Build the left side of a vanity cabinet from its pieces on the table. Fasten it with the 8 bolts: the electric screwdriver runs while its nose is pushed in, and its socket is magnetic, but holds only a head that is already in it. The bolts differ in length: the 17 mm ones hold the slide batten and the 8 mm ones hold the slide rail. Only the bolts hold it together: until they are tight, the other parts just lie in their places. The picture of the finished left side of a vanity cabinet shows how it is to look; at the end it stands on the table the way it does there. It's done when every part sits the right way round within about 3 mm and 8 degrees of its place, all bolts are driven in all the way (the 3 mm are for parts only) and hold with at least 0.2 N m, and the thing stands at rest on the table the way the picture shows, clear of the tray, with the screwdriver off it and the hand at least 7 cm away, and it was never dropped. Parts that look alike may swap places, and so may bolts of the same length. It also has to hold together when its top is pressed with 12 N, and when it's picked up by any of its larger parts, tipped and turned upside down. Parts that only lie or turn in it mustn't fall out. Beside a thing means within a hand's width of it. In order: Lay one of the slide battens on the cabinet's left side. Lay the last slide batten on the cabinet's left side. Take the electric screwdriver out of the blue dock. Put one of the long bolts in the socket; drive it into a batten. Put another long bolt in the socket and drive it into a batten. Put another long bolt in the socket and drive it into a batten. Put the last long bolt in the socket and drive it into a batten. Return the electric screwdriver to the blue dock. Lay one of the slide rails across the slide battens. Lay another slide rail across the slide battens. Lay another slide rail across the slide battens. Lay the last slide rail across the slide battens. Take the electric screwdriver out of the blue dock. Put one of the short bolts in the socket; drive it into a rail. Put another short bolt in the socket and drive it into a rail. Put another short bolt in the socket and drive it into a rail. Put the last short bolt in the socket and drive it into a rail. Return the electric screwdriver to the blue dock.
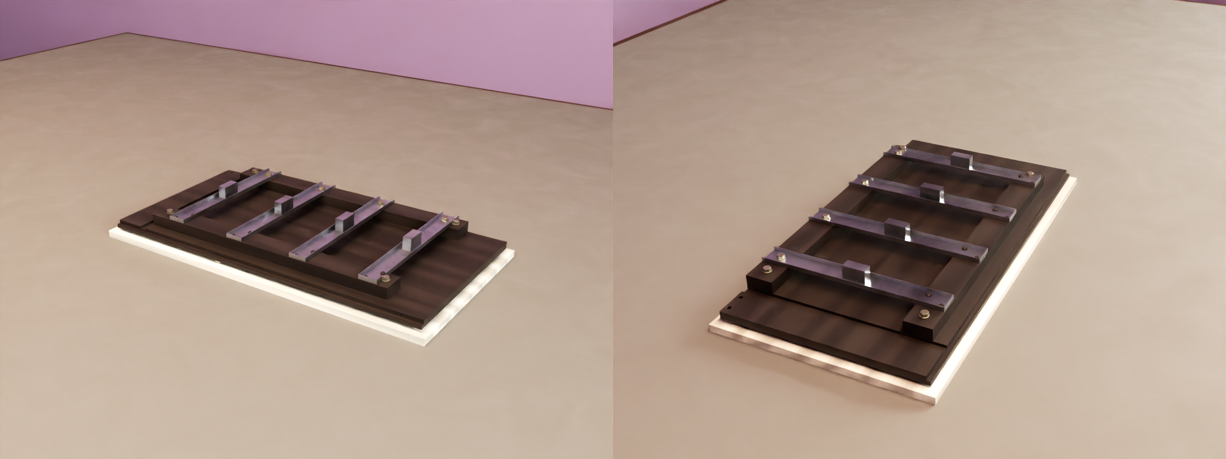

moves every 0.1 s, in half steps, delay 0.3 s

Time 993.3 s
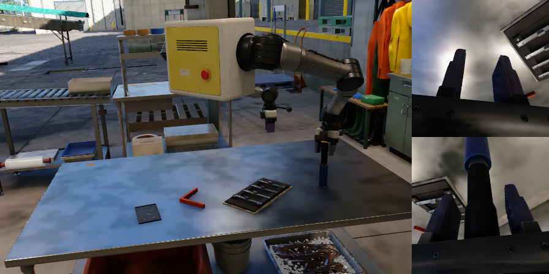C518 R625665667482597481571499430053e629565616 L571648715500600500499500400036e494584736

hold
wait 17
L500500500500500500474
R500496500 L491504495
R500492500 L477508486500498500500
R500480500 L456516470500496500500
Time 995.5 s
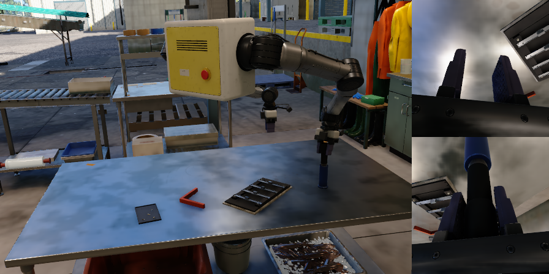C518 R625665667482597481571499430035e629565616 L571648715500600500499500400036e494584736

R500468500 L437522457500494500500
R502456501 L423528448500494500500
R500446500 L420530444501494498500
R500436500e517450489 L418530444501492498500
R500428500 L416530443500492500500
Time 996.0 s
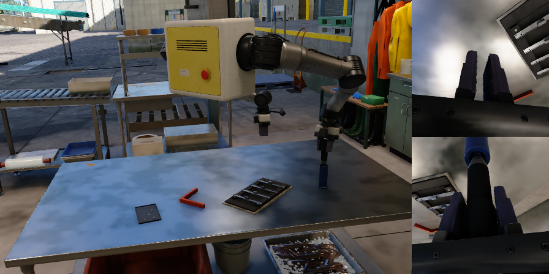C518 R625660667482597481571499430035e630562615 L559652707501600500503500400010e487587737

R499426502 L416530443500492500500e448520492
R500426500 L416530443500492500500
R502428501 L417530446498494499500
R502432501 L417530446498494499500
R500446500 L418530444500492500500
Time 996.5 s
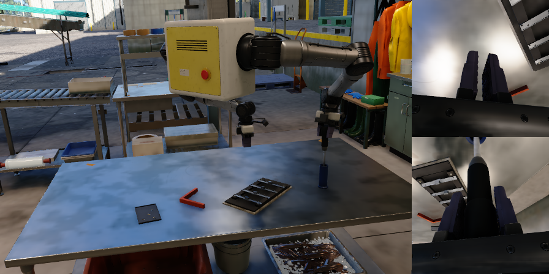C518 R625642667482597481571499430035e635550611 L536660692502600501510501401010e471594735

R500462500e504472495 L418530444500492500500
R500480500 L418532444500494500500e449520476
R500492500e500494500 L417530446500494500500
L419530446500492500500
L416532443500492500500
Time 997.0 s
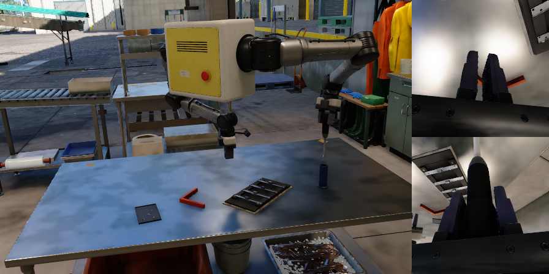C518 R625628667482597481571499430035e637540607 L514669676502600500517500401010e455601730

L416528443501494498500e448514467
L417530446501494498500
L418530444500492500500
R500498500 L416530443500492500500e452512462
L415530445500494500500
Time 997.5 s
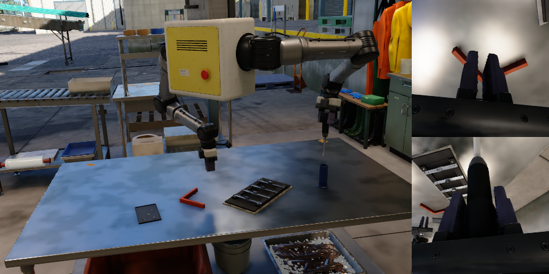C518 R625627667482597481571499430035e637539607 L491677661503600501523500403010e441606721

L417530447501494498500
L417528446499492497500e458506462
L416526443498492499500
L417528446500494500500
L418530444500494500500e467506455
